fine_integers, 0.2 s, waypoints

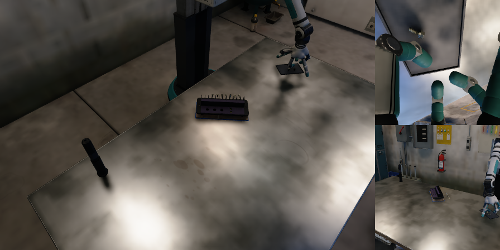R 703 76 36, 2 25 -97, 19 95 25, 34, tips 0 -25 133, 113 -37 129, 15 20 132, -15 21 133, -113 -36 129. Base. Camera 1110 -1314 973, -45 46 -76, 72 69 -1
70255,7570,3594,-2933,-30999,-3900,3397,0,-2468,13258,11275,-3651,12927,1451,2024,13247,-1492,2052,13282,-11274,-3620,12880,0,0,0

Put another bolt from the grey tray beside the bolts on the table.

70234,7409,3463,-6983,-30009,-3302,3432,0,-2437,13260,11268,-3624,12942,1493,2066,13246,-1438,1994,13274,-11281,-3619,12872,-2,18,-2
